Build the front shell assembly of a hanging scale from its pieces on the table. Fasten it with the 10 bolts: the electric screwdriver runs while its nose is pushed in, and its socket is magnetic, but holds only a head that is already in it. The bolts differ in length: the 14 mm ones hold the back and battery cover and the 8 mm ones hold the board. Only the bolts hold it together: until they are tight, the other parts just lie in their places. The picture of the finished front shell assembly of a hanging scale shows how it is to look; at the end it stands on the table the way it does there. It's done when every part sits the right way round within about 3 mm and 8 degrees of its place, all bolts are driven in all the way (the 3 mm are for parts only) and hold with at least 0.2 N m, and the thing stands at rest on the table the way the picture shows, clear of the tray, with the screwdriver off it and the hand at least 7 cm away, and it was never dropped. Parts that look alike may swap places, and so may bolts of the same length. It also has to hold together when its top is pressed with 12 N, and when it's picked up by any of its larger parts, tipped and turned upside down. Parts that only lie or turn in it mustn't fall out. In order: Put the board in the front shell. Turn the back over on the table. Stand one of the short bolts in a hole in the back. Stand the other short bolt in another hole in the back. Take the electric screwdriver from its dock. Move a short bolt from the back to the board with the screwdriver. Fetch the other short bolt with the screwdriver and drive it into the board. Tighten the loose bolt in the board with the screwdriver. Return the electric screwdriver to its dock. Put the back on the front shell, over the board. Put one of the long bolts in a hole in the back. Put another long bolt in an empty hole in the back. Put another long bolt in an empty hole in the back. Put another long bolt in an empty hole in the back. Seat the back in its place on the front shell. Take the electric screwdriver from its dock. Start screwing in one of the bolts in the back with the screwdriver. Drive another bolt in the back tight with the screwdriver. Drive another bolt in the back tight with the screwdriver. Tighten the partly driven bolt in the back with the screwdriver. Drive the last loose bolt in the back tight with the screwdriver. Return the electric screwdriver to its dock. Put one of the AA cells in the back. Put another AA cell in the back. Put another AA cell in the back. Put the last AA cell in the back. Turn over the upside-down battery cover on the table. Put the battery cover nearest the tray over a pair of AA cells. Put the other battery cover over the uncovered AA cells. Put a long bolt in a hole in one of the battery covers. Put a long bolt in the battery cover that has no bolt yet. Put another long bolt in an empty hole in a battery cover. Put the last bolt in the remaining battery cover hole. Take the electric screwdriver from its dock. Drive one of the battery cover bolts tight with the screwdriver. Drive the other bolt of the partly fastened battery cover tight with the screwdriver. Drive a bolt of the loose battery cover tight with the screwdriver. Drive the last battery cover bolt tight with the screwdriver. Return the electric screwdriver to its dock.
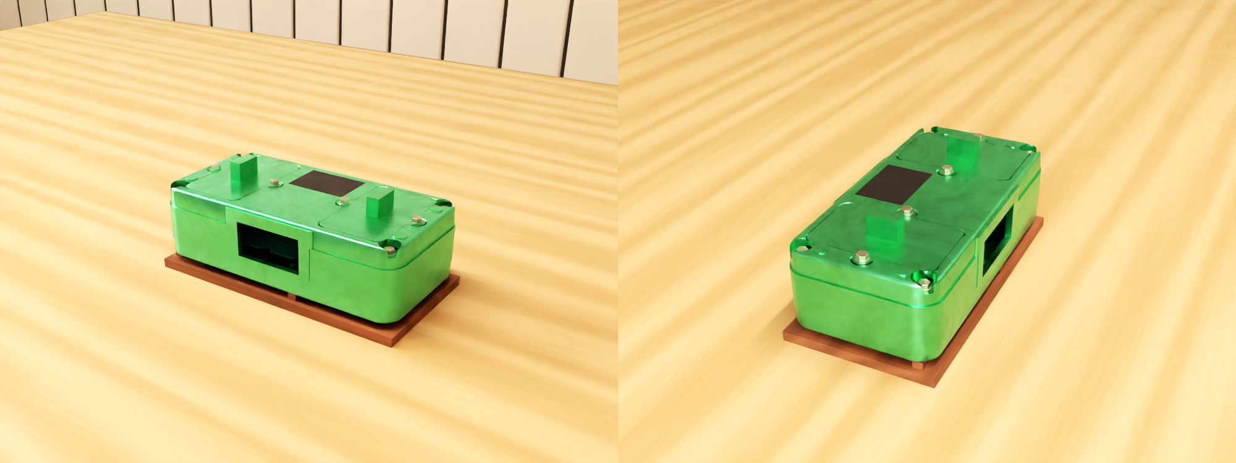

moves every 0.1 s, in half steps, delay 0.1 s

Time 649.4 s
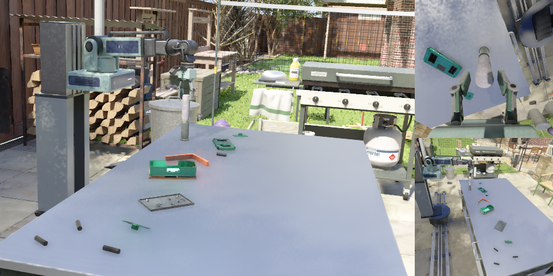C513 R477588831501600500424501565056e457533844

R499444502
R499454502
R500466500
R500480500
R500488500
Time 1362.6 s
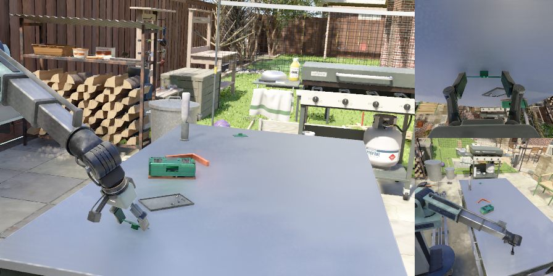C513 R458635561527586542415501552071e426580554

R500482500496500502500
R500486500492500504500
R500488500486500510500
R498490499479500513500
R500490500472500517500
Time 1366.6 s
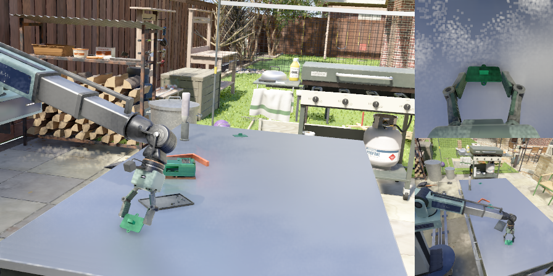C513 R459634564477589460414501551071e452578599

R504514505537500477500
R502514504537500477500
R502514501537500477500
R502512501533500479500
R500508500530500481500
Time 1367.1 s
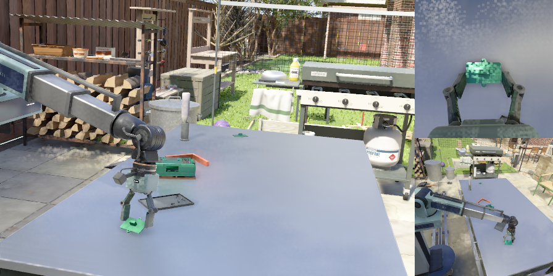C513 R460636565492599485414501552071e446575587

R500504500522500486500
R500502500517500490500
R500502500512500493500
R500502500508500496500
hold
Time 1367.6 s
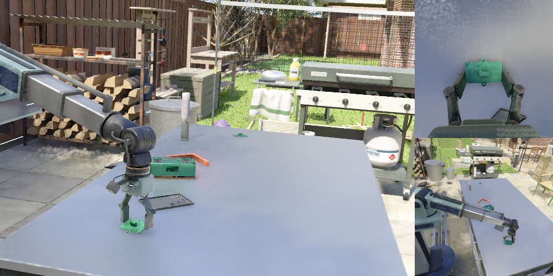C513 R460637565501600499415501552071e441575580

hold
hold
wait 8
R500502500
R500504500
R500506500
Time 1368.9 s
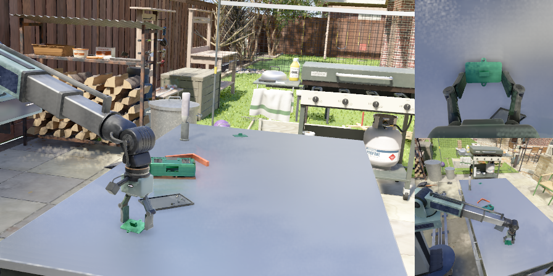C513 R460637565501600500415501552071e441575579

R500508500
R500508500
R500508500
R500510500
hold
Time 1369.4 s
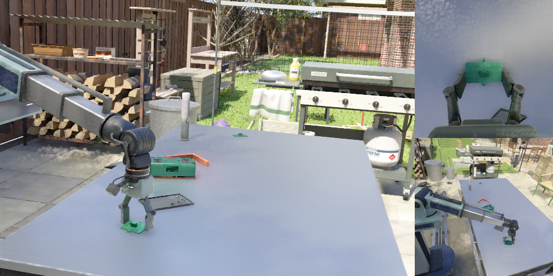C513 R460638565501600500415501552071e441576579

R500506500
hold
hold
hold
hold
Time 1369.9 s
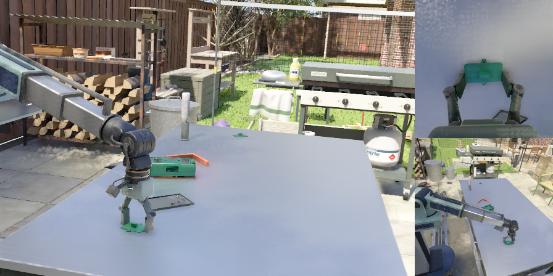C513 R460639565501600500415501552070e441576579

hold
hold
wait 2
R498504499500500500516
hold
hold
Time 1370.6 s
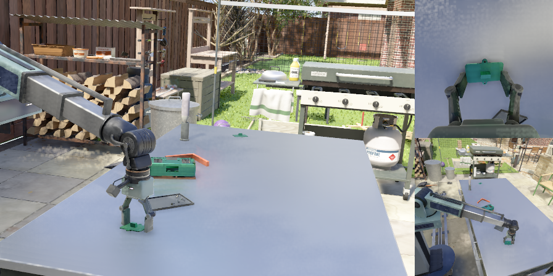C513 R460639565501600500415501552067e441576579

hold
hold
hold
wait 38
R500496500
R500488500
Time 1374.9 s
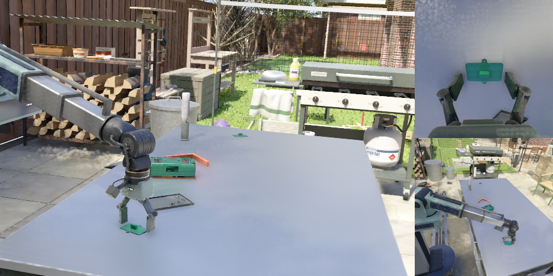C513 R460639565501600500415501552083e441577579

R500476500
R500462500
R500460500500502500500
R500464500500508500500
R500474500500518500500
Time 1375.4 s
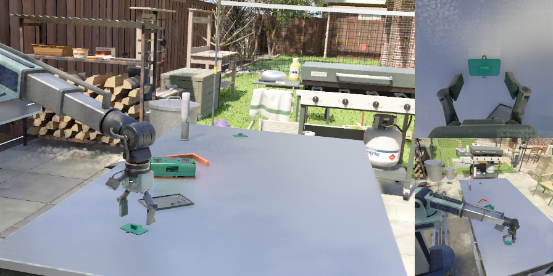C513 R460633565501600500415501553083e441572579

R500482500500530500500
R499486497500542500500
R499486497500556500500
R498488496500568500460
R497488498500576500460
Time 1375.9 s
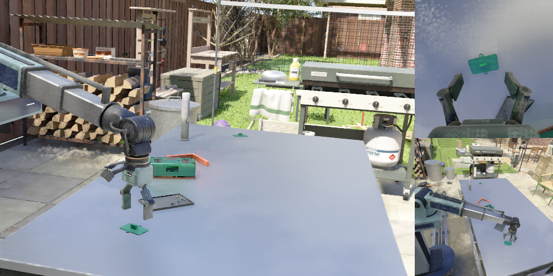C513 R460629565501600500432501574083e440568579

R497488498500580500460
R497488498500582500460
R498488496500584500481
R498490496500584500500
R498490496500582500500
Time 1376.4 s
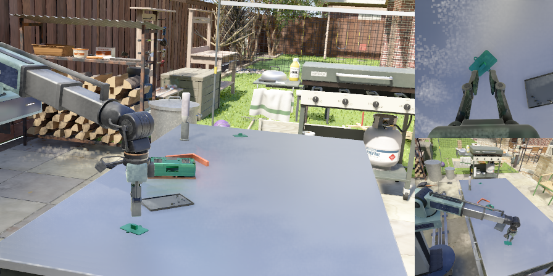C513 R460627564502600500485500599022e440566578

R497490498500580500500
R497492498500572500500
R497492498500562500500
R498494496500550500500
R499496497500540500500
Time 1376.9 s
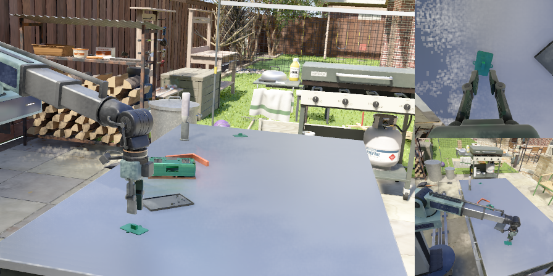C513 R459625564502600500537499593022e439564578

R499496497500530500500
R498498499500522500500
R498498499500514500500
R500498500500508500500
hold
